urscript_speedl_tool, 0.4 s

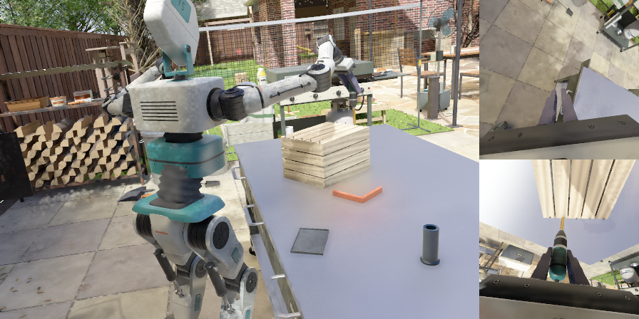R 476 275 1765, 50 81 29, -50 0 87, 34. L -323 313 2044, 18 87 46, 74 -43 52, 12. Base. Camera 1380, -3 29 96, 99 11 0

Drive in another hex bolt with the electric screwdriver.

speedl(in_tool([0.003, 0.001, 0.006, 0.00, 0.00, 0.00]), a=5) # right
rq_move(255) # right
speedl(in_tool([0.000, 0.000, 0.000, 0.00, 0.00, 0.00]), a=5) # left
rq_move(231) # left
set_base([0.000, 0.000, 0.000])
